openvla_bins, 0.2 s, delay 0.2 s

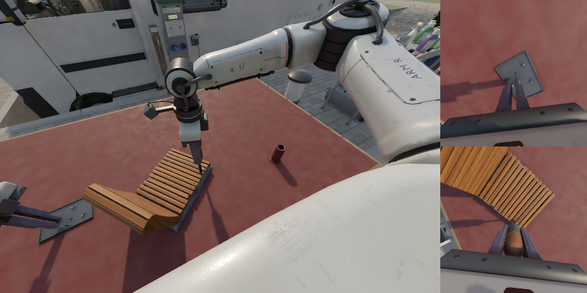R -76 29 497, 0 65 76, -13 -76 64, 33. L -528 241 470, 21 60 78, -19 -75 63, 10. Base. Head -25 50. Camera 549, 0 -64 -77

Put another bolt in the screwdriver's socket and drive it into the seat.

127 129 128 128 128 128 0 128 128 128 128 128 128 19 128 128 128 128 128
